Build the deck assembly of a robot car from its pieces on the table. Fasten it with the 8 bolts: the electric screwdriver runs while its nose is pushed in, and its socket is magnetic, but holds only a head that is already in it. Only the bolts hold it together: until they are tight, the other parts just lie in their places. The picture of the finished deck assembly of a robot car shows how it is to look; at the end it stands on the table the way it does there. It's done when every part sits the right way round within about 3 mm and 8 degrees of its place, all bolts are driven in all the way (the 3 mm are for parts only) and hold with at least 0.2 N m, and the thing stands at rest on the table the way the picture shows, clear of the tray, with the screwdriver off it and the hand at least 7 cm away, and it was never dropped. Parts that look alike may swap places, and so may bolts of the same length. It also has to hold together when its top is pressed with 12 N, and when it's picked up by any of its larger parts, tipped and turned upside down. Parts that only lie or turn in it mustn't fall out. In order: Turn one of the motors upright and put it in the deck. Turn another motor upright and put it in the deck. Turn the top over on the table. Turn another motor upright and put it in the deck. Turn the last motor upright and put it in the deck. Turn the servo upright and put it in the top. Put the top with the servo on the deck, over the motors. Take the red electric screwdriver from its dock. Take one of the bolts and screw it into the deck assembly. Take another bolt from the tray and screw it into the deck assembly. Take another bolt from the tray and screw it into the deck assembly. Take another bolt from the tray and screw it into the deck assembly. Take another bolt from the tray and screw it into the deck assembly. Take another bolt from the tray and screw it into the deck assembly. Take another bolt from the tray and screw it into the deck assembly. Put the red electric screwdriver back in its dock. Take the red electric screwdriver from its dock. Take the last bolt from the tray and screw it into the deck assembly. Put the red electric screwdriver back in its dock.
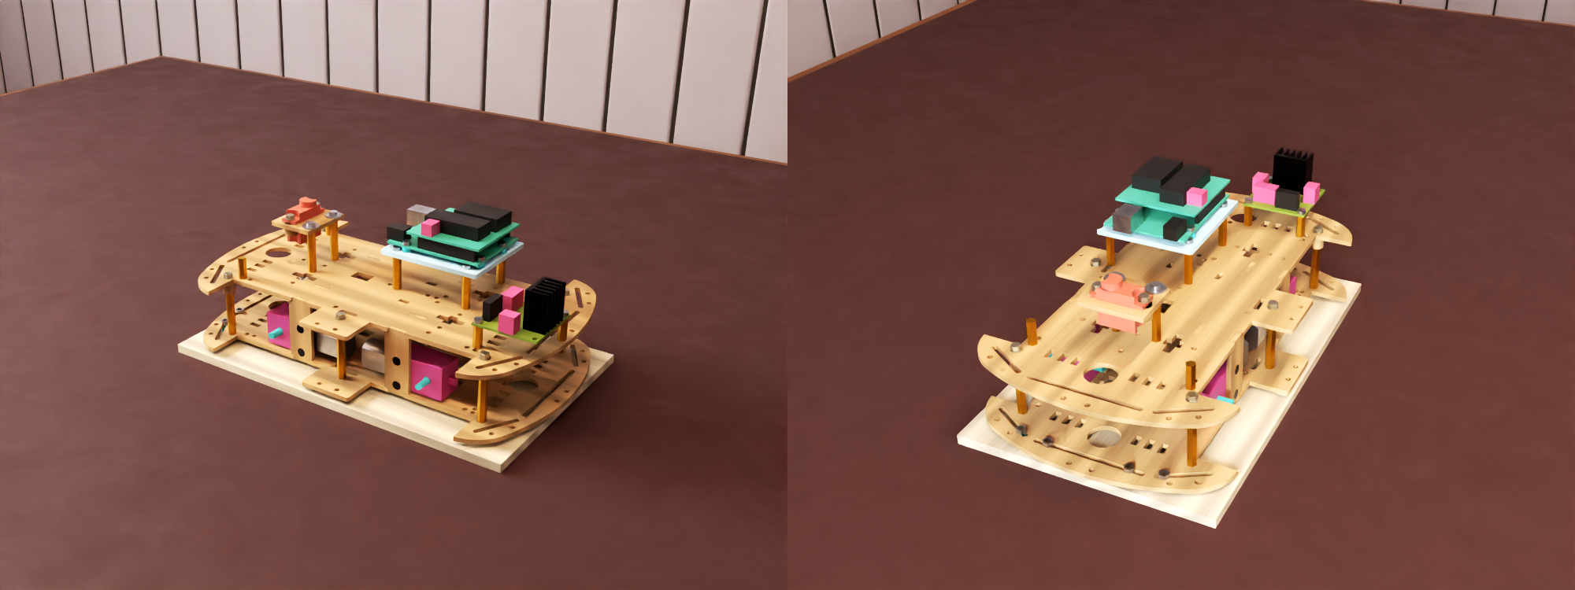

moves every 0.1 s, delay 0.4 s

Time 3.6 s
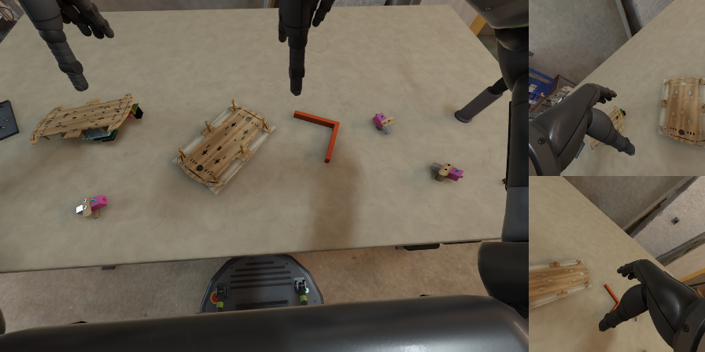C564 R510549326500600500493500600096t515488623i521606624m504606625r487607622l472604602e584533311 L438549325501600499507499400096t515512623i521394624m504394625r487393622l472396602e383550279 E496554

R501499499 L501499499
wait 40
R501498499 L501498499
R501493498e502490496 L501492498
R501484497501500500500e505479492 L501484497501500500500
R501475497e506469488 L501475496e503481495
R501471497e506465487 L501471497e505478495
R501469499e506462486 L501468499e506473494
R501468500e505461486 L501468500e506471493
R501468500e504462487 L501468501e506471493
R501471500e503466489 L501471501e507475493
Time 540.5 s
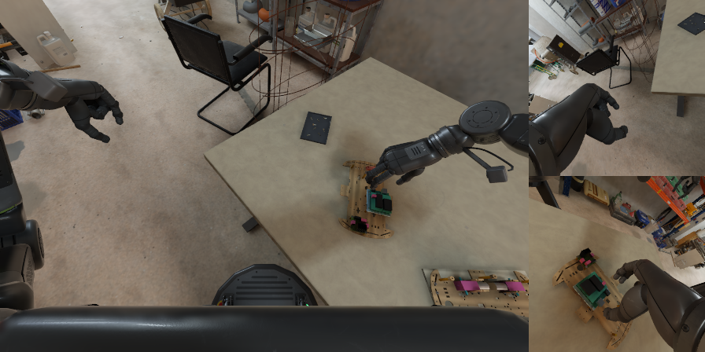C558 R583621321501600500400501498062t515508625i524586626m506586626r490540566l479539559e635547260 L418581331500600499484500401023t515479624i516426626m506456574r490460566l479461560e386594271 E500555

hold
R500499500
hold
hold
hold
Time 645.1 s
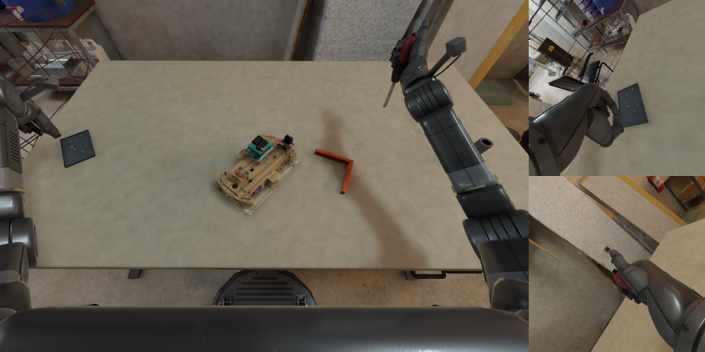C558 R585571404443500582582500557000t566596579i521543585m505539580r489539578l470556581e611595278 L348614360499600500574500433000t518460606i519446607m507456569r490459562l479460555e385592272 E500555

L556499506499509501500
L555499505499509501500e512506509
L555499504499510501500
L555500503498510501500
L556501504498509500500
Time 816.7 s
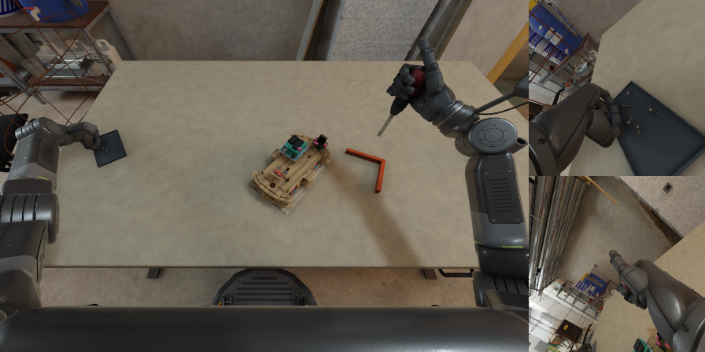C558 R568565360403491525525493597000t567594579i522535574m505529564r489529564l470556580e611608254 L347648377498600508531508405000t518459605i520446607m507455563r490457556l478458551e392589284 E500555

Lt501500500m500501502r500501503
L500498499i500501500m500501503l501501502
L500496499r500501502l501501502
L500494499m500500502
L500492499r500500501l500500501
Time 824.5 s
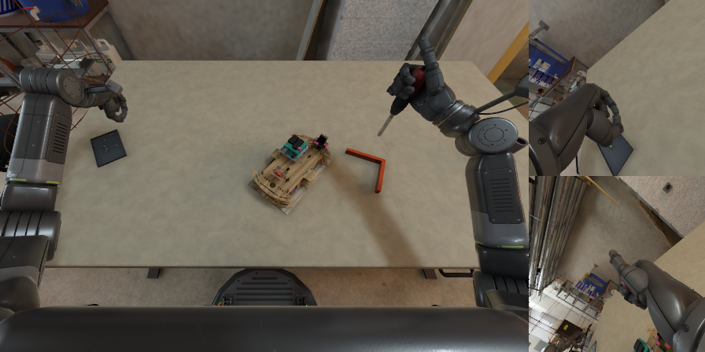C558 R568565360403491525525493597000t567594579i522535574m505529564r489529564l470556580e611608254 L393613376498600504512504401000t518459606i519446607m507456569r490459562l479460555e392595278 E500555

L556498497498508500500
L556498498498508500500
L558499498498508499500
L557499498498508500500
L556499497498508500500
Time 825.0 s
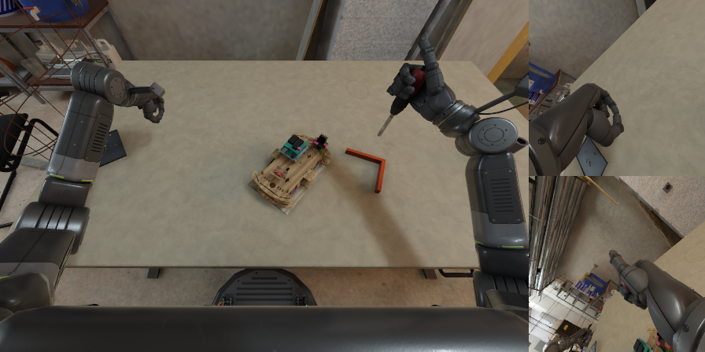C558 R568565360403491525525493597000t567594579i522535574m505529564r489529564l470556580e611608254 L421614375498600501497501400000t518459606i519446607m507456569r490459562l479460555e400598283 E500555

L555499498498509500500
L555500499498509500500
L554499499499508500500
L554499498498508500500
L555498498498508500500e529491516
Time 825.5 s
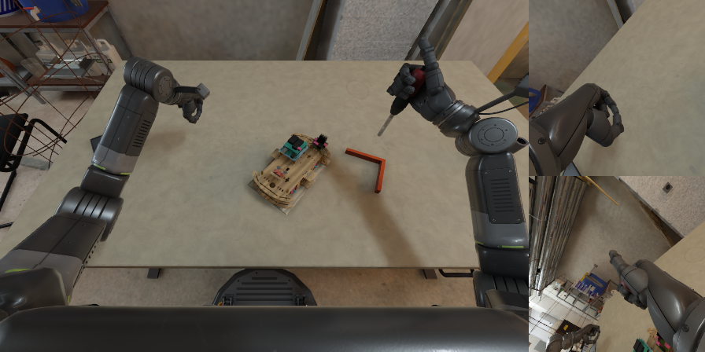C558 R568565360403491525525493597000t567594579i522535574m505529564r489529564l470556580e611608254 L450613375497600497483497402000t518459606i519446607m507456569r490459562l479460555e413600292 E500555

L557499497498508500500e525485517
L557499497499508500500
L556499497499508500500
L556499497499508500500
L556499498498508499500t500499499
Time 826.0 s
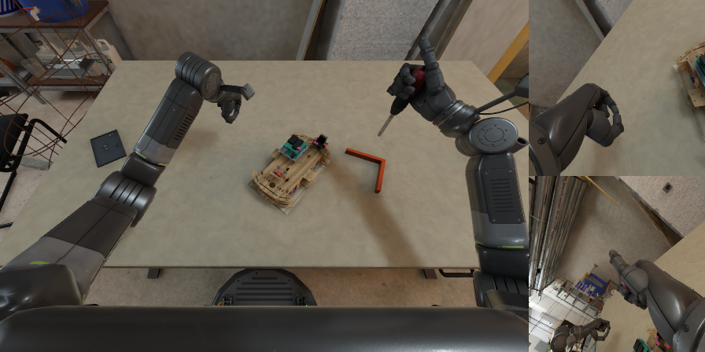C558 R568565360403491525525493597000t567594579i522535574m505529564r489529564l470556580e611608254 L478614374496600494468493405000t518459606i519446607m507456569r490459562l479460555e428598300 E500555

L557498498498508499500e536478512
L555497498499508500500e530468515
L552501498499509500500e528466513
L549509497498509500500e531468509
L538519497498508499500e526477504
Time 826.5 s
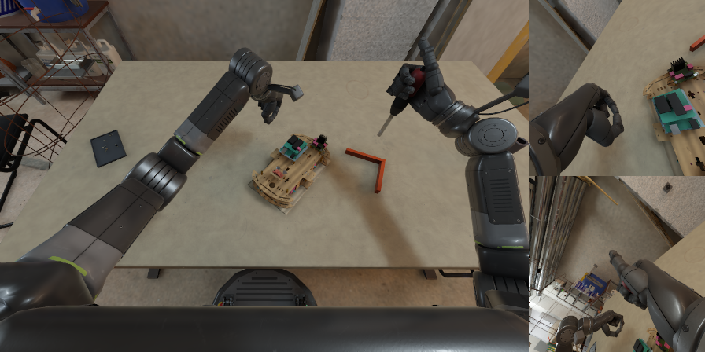C558 R567565360404491525525493597000t567594579i522535574m505529564r489529564l470556580e611608254 L508614374494599491455490411000t518459606i519446607m507456569r490459562l479460555e446591306 E500555

L524527498499508499500e518487501
L510529499499506499500e510495499
L501525499500504499500e504499500
L498516499500502499500
hold
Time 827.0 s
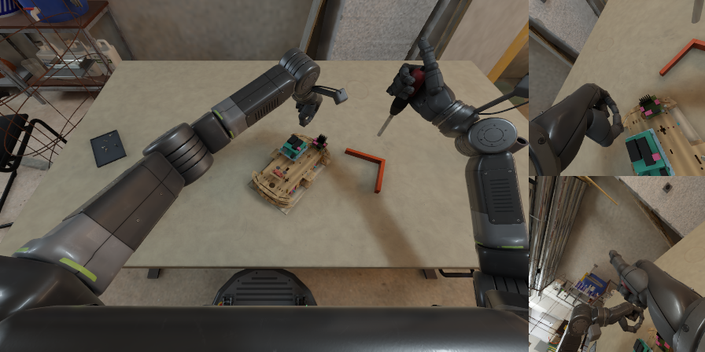C558 R567565360404491525525493597000t567594579i522535574m505529564r489529564l470556580e610608254 L533618373492599489442486419000t518459606i519446607m507456569r490459562l479460555e461576312 E500555

hold
hold
hold
hold
Lt499499500
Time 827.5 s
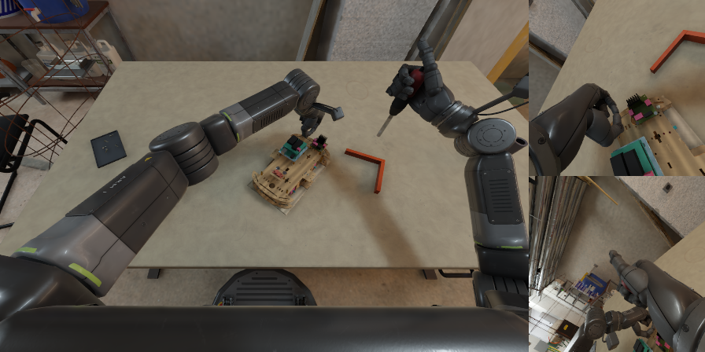C558 R567566360403491525525493597000t567594579i522535574m505529564r489529564l470556580e610608254 L536629373492599488437485424000t518459606i519446607m507456569r490459562l479460555e463575311 E500555

hold
hold
hold
hold
hold
hold
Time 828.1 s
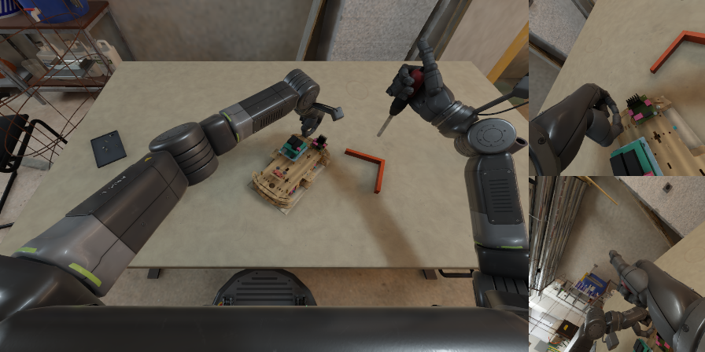C558 R567566360403491525525493597000t567594579i522535574m505529564r489529564l470556580e610608254 L536629373492599488437486424000t518459606i519446607m507456569r490459562l479460555e463576311 E500555

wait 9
Lt501499499
hold
hold
hold
hold
hold
hold
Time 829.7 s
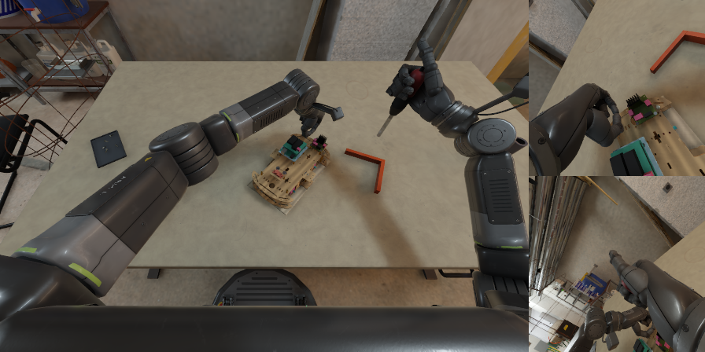C558 R567566360403491525525493597000t567594579i522535574m505529564r489529564l470556580e610608254 L536629373492599488437486424000t518459606i519446607m507456569r490459562l479460555e463576311 E500555

hold
hold
hold
hold
hold
hold
Lt500499500
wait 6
L499503499e501498501
L498509499
L496512499500500501500e501498501
L497510499
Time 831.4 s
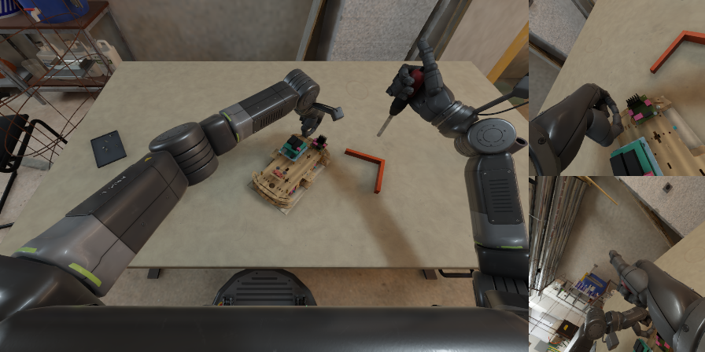C558 R567566360403491525525493597000t567594579i522535574m505529564r489529564l470556580e610608254 L536629373492599488437486424000t518459606i519446607m507456569r490459562l479460555e463576311 E500555

L498505500
hold
L499499499
hold
hold
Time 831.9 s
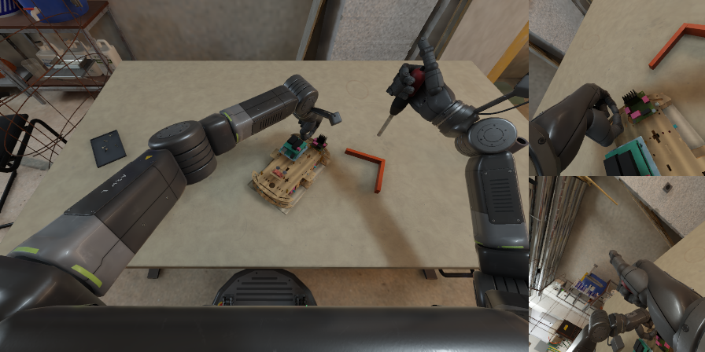C558 R567565360403491525525493597000t567594579i522535574m505529564r489529564l470556580e611608254 L535633373491599488437485424000t518459606i519446607m507456569r490459562l479460555e463575312 E500555

hold
hold
L499499499
L499500498
L499501498
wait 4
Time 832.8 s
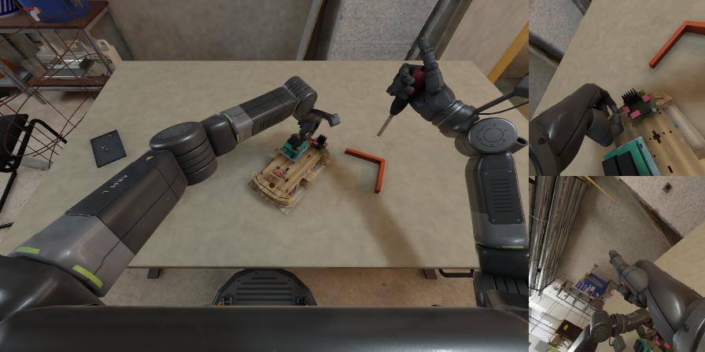C558 R567565360403491525525493597000t567594579i522535574m505529564r489529564l470556580e611608254 L535634373491599488437485424000t518459606i519446607m507456569r490459562l479460555e463575311 E500555

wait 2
Le502504498
Li500501500
hold
Lt500501500i500499500
hold
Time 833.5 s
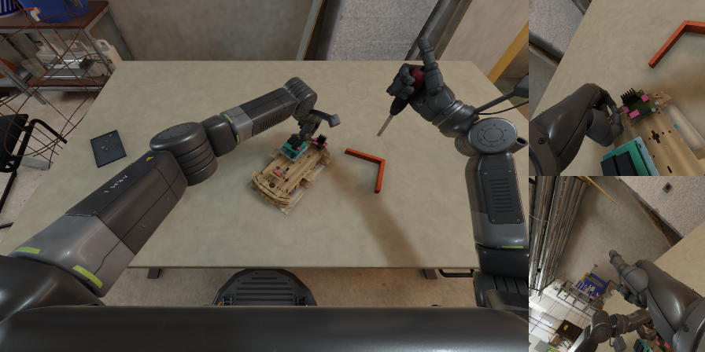C558 R567565360403491525525493597000t567594579i522535574m505529564r489529564l470556580e611608254 L535634373491599488437485424000t518459606i519446607m507456569r490459562l479460555e463575311 E500555

Lt500502500i500497500
Lt500502500
L499499499
hold
hold
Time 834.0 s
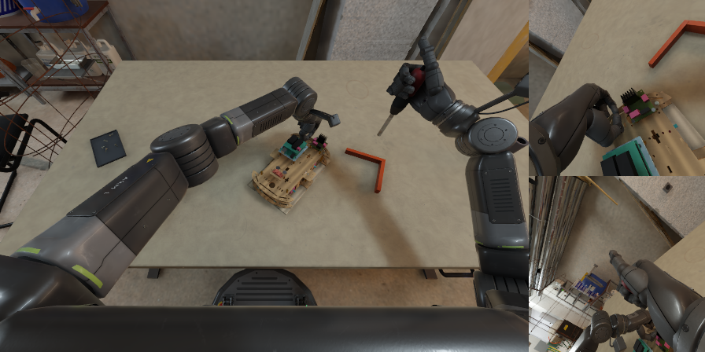C558 R567565360403491525525493597000t567594579i522535574m505529564r489529564l470556580e611608254 L535634373491599488437485424000t518460606i519446607m507456569r490459562l479460555e464576311 E500555

Li499498501
hold
L501499500e503494501
L502499500
L502499500
L502499501i500499501e506494500
hold
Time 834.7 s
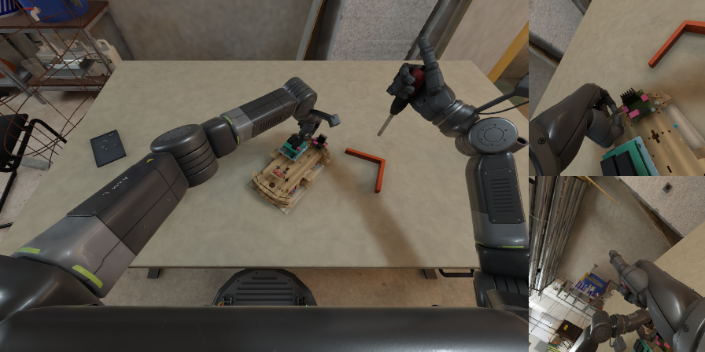C558 R567565360403491525525493597000t567594579i522535574m505529564r489529564l470556580e611608254 L535634373491599488437485424000t518462606i519444607m507456569r490459562l479460555e463576311 E500555

Li500499502
L497499498i500500501
L496499496e496498501
L496499495
L496499495
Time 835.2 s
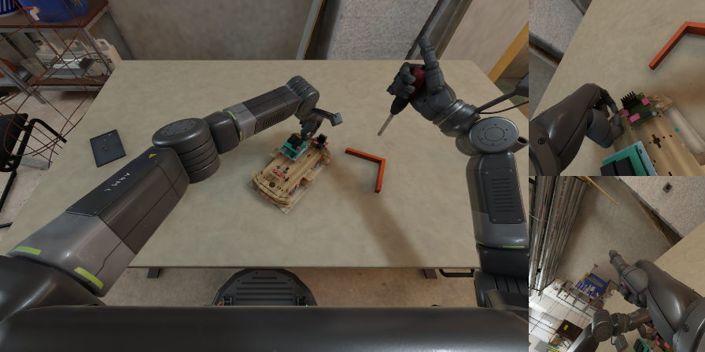C558 R567565360403491525525493597000t567594579i522535574m505529564r489529564l470556580e611607254 L537634374491599488437485424000t518462606i519443607m507456569r490459562l479460555e465573311 E500555

L496499495i500501500
L496500495
L497500496i500500499
Lt500502500i499498499
L500497499i499497500
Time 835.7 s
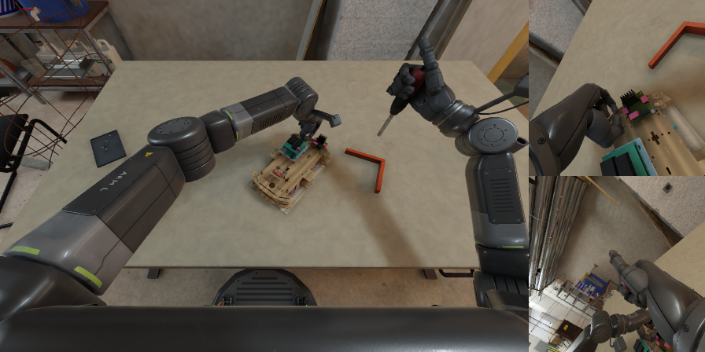C558 R567565360403491525525493597000t567594579i522535574m505529564r489529564l470556580e611608254 L536634373491599488437485424000t518462606i519443608m507456569r490459562l479460555e463573312 E500555

L501493500t500502500i499497501
L501487501t500503500i499496501m500500502r500500502l500500502e502489503
L501483501i500498500
L500486501m500500502r500501503e500487503
Lm499500502r500500502l500500502
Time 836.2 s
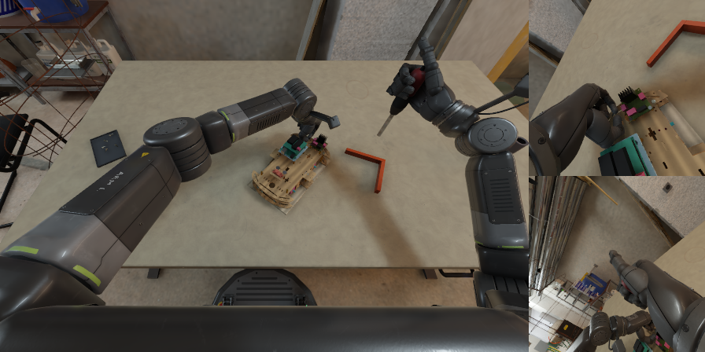C558 R567565360403491525525493597000t567594579i522535574m505529564r489529564l470556580e611608254 L535634372491599488437485424000t518463606i519442606m507456569r490459562l479460555e461573312 E500555

Lt500501500m499500502r500501502l500501502
L499498499m500500502
hold
Li500501501m500500501
hold
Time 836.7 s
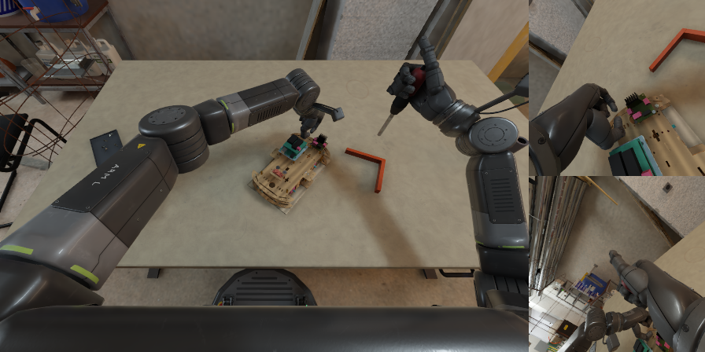C558 R567565360403491525525493597000t567594579i522535574m505529564r489529564l470556580e611608254 L536629372491599488437485424003t518466606i518439607m506457572r490459565l478460558e461568314 E500555

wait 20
R497498499 L498497499
R486498502500498499500 L496486499
R473498506500496499500 L492474500
R460498511500494499500 L481466501501500499500
R452498514500492500500 L470465501
R448498515500492500500 L458472501502500498500
R448498515500492499500 L451482500503500497500i500499499e446495501
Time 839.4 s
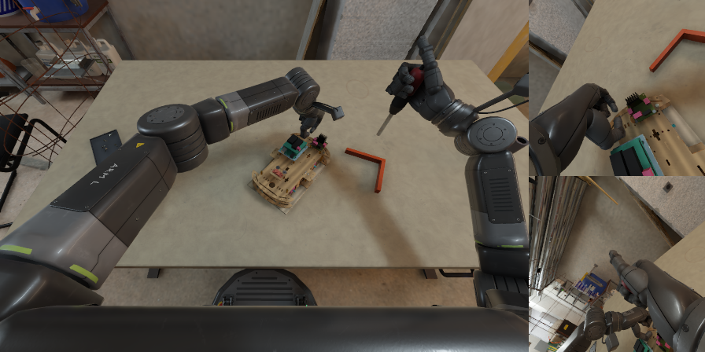C558 R565565360403491524524493597000t567594579i522535574m505529564r489529564l470556580e610607254 L535627372491599488437485424003t518467606i518440608m506457574r490460566l478461559e460568314 E500555

R449497515500492499500 L446494500504500497500
R449499514500492499500 L447504500504501497500
R453509513500492499500 L457520498503501496500
R461521511500491499500 L469531498503500496500
R477534507499491499500 L484533498503500497500
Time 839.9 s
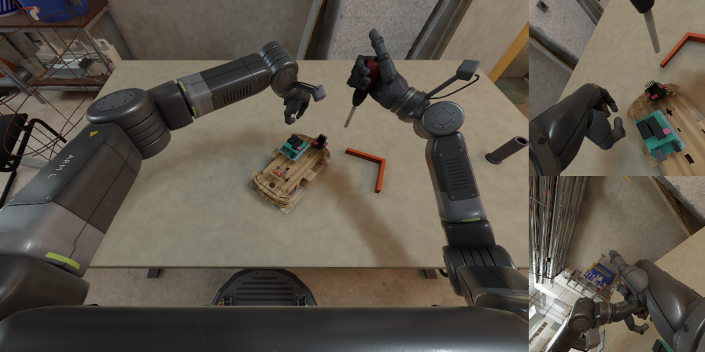C558 R542565366401491511511493599000t567594579i522535574m505529564r489529564l470556580e602609268 L520613373494599492437490423004t518467606i518439608m506457574r490460566l478461559e441563316 E500555

R491541502500492499500 L494526498
R499536499 L500514498502500499500
R500525498
R499511499 L500499499
R499503499
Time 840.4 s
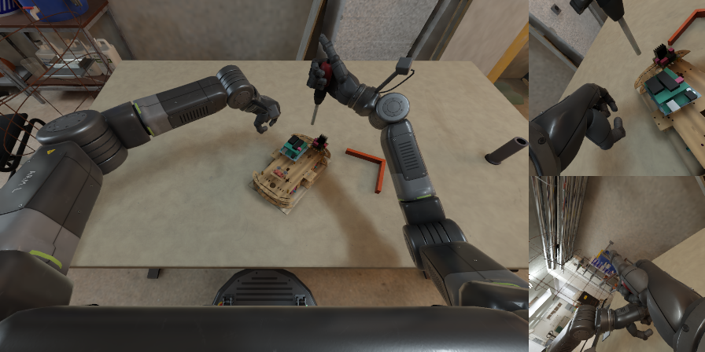C558 R522573372401491495495493600000t567594579i522535574m505529564r489529564l470556580e589611280 L502624373500600498436498423004t518467606i518439607m506457574r490460566l478461559e422571311 E500555

hold
hold
hold
hold
hold
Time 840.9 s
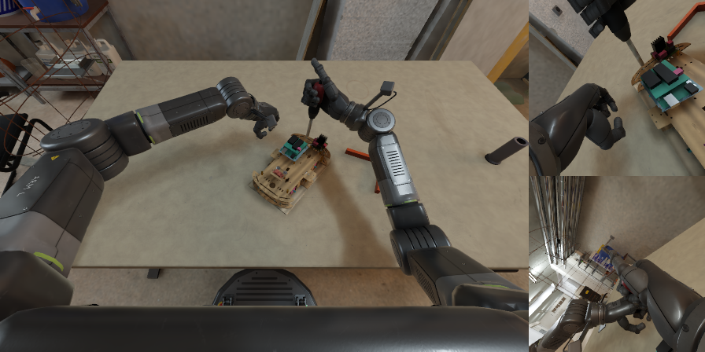C558 R521585372401491491492493599000t567594579i522535574m505529564r489529564l470556580e584614278 L501627373500600500436500423004t518467606i518439607m506457574r490460566l478461559e421573310 E500555

hold
R500499499500499500500
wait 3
R499498499
hold
hold
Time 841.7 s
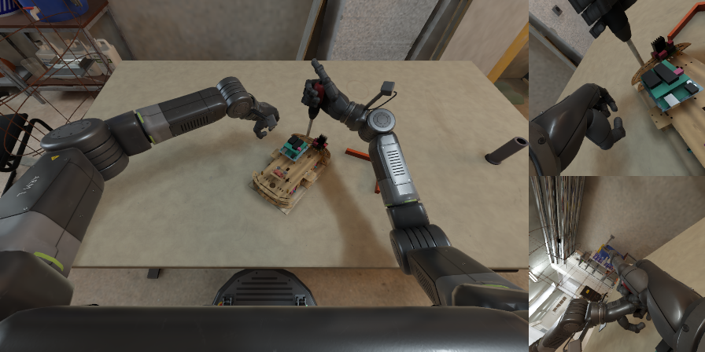C558 R522585372401491490491493599000t567594579i522535574m505529564r489529564l470556580e584614278 L501627373500600500436500423004t518467606i518439607m506457574r490460566l478461559e421573310 E500555

R499498499
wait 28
R500502499
R500507500
R500508500501500500500
hold
hold
hold
hold
hold
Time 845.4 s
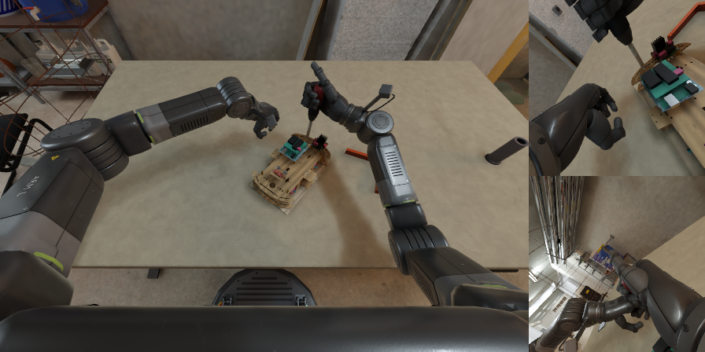C558 R522588373401491491491493599000t567594579i522535574m505529564r489529564l470556580e583615278 L501627373500600500436500423004t518467606i518439607m506457574r490460566l478461559e421573310 E500555

hold
R500501499
R500503499
R500506499
R500507499
hold
R499505499
hold
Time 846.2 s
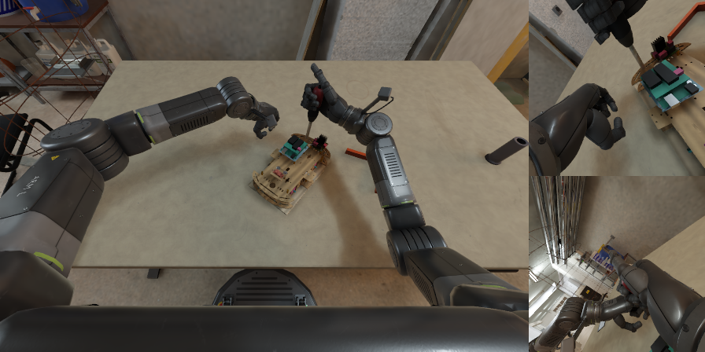C558 R522589373401490490491492599000t567594579i522535574m505529564r489529564l470556580e582615277 L501627373500600500436500423004t518467606i518439607m506457574r490460566l478461559e421573310 E500555

hold
hold
R500503500
hold
hold
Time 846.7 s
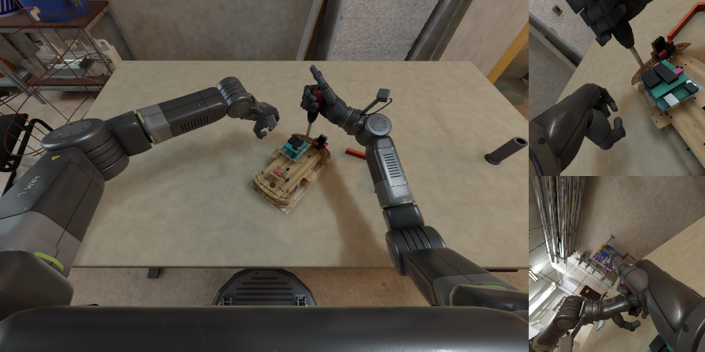C558 R522590373401491490491492599000t567594579i522535574m505529564r489529564l470556580e582615278 L501628374500600500436500423004t518467606i518439607m506457574r490460566l478461559e421573311 E500555

hold
hold
hold
hold
hold
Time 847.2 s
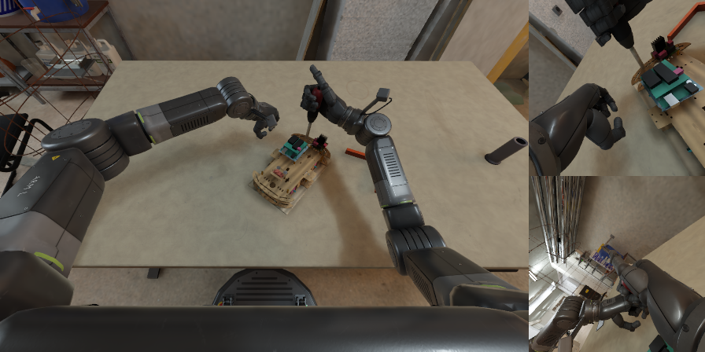C558 R522590373401492490491492599000t567594579i522535574m505529564r489529564l470556580e582615278 L501628374500600500436500423004t518467606i518439607m506457574r490460566l478461559e421573311 E500555

Re486506498
R501503499
R500500499
R501495499
R501489499
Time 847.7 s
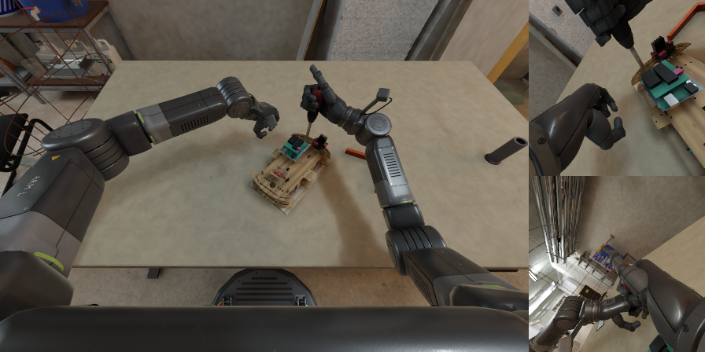C558 R522590373401492490491492599000t567594579i522535574m505529564r489529564l470556580e582615278 L501627374500600500436500423004t518467606i518439607m506457574r490460566l478461559e421573311 E500555

R501482500
R500482499
hold
hold
hold
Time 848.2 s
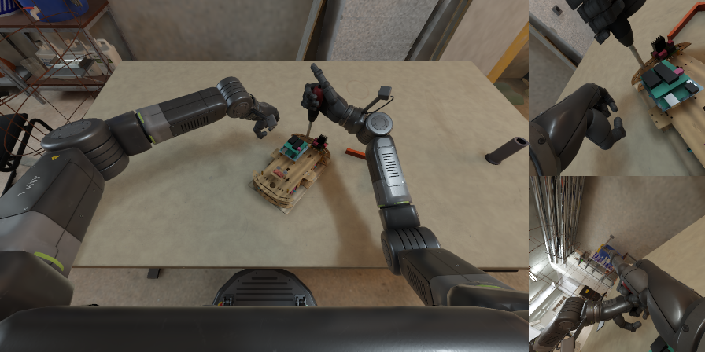C558 R522588373401491490491493599000t567594579i522535574m505529564r489529565l470556580e579616278 L501628373500600500436500423004t518467606i518439607m506457574r490460566l478461559e421573310 E500555

hold
hold
hold
hold
hold
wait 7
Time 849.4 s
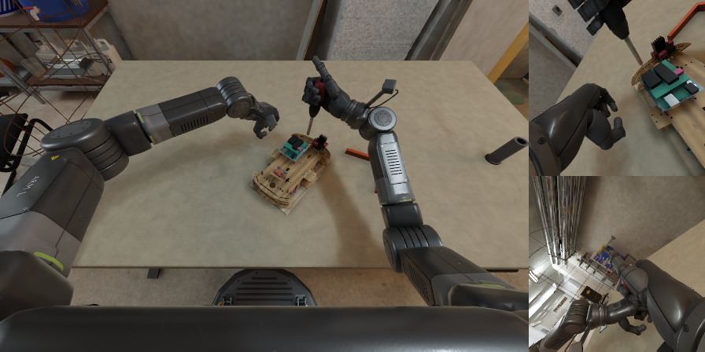C558 R522584373401490490491492599000t567594579i522535574m505529564r489529564l470556580e580615278 L501627373500600500436500423004t518467606i518439607m506457574r490460566l478461559e421573310 E500555

hold
hold
hold
hold
hold
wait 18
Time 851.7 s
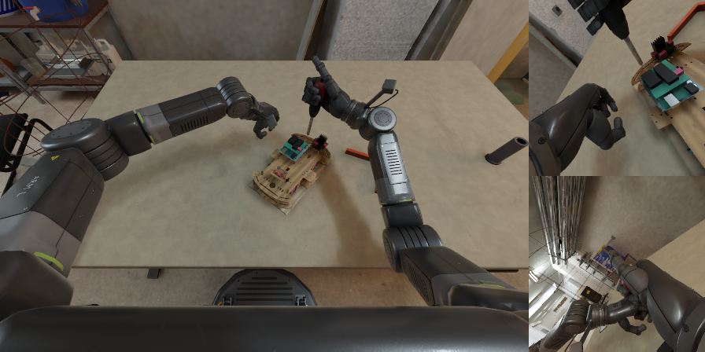C558 R522584373401490490491492599000t567594579i522535574m505529564r489529564l470556580e580615278 L501627373500600500436500423004t518467606i518439607m506457574r490460566l478461559e421573310 E500555

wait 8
R499494499 L497499497
R496483497 L488499491e487496497
R492471494 L476499485
R486462488 L465498479
R478461483 L459499474499500500500
R469471478 L459499474
R462482475 L463499476
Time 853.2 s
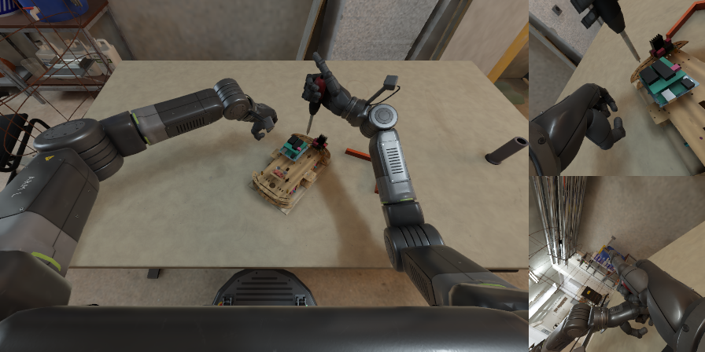C558 R521580372401490490491492599000t567594579i522535574m505529564r489529564l470556580e580615279 L498628371500600500436500423004t518467606i518439607m506457574r490460566l478461559e419573310 E500555

R458491472 L472498480
R460499473 L481499485
R470514479 L491500491
R483527487501500499500
R493533493 L501499499
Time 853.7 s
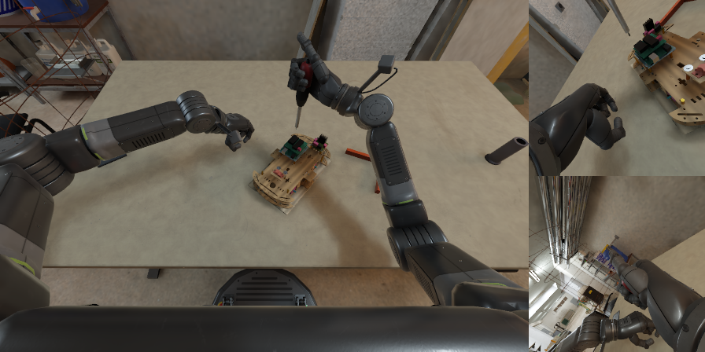C558 R507566363401491490491492599000t567594579i522535574m505529564r489529564l470556580e583614280 L480627360500600500436500423004t518467606i518439607m506457574r490460566l478461559e400572300 E500555

R499531497
R501526499
R501519499
R500510499
hold
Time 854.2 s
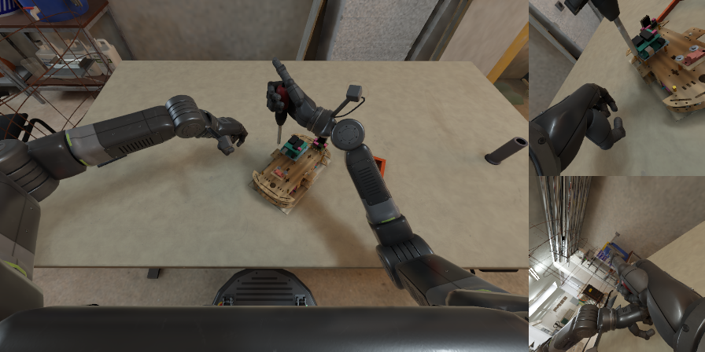C558 R496577355401491490491492599000t567594579i522535574m505529564r489529564l470556580e578619273 L476628357500600499436500423004t518467606i518439607m506457574r490460566l478461559e395572296 E500555

hold
hold
hold
hold
hold
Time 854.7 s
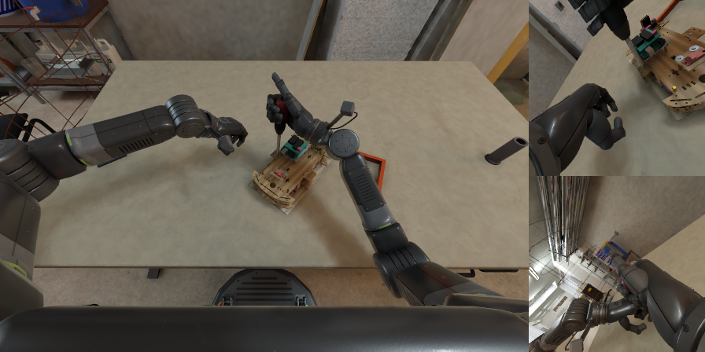C558 R496584355401491490491492599000t567594579i522535574m505529564r489529564l470556580e576622269 L476628357500600499436499423004t518467606i518439607m506457574r490460566l478461559e395572297 E500555

hold
hold
hold
hold
hold
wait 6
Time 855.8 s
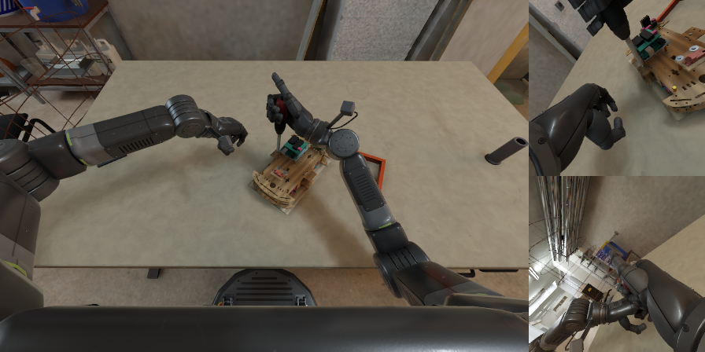C558 R496584355401491490491492599000t567594579i522535574m505529564r489529564l470556580e577621269 L476628357500600499436499423004t518467606i518439607m506457574r490460566l478461559e395572297 E500555

hold
hold
hold
hold
hold
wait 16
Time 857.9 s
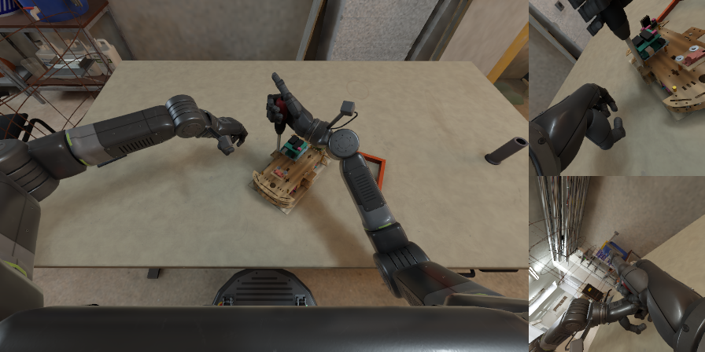C558 R496584355401491490491492599000t567594579i522535574m505529564r489529564l470556580e577621269 L476628357500600499436499423004t518467606i518439607m506457574r490460566l478461559e395572297 E500555

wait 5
R500500499
R500501498
R501502498
R501501497
R501501497
R501501497
hold
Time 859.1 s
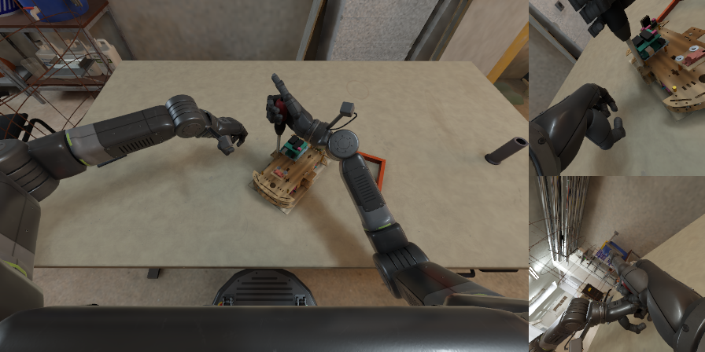C558 R496585355401491490491492599000t567594579i522535574m505529564r489529564l470556580e576622269 L476628357500600499436499423004t518467606i518439607m506457574r490460566l478461559e395572296 E500555

hold
R501498499
hold
hold
hold
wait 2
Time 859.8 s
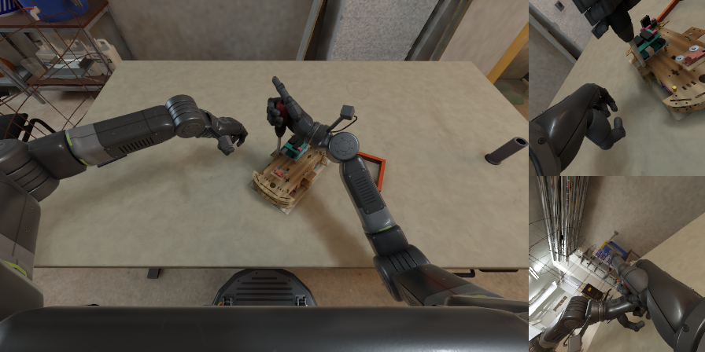C558 R497586354401491490491492599000t567594579i522535574m505529564r489529564l470556580e576622268 L476628357500600499436499423004t518467606i518439607m506457574r490460566l478461559e395572297 E500555

hold
R501499499
R501500500
R501501500
R500501499
R500501499
R501501499
hold
R502500500
hold
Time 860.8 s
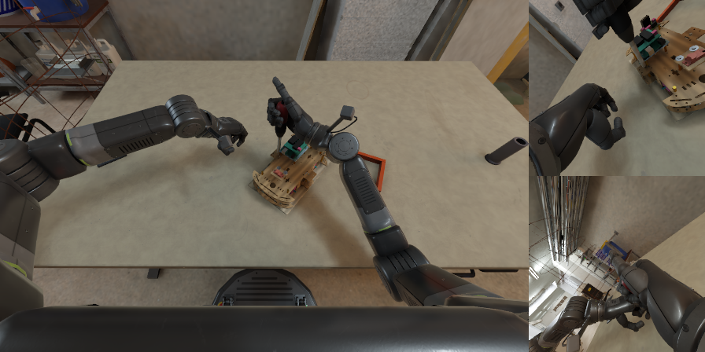C558 R497587355401491490491492599000t567594579i522535574m505529564r489529564l470556580e576622268 L476628357500600499436499423004t518467606i518439607m506457574r490460566l478461559e395572297 E500555

R500499500
hold
R499500499
R499500498
R499499497
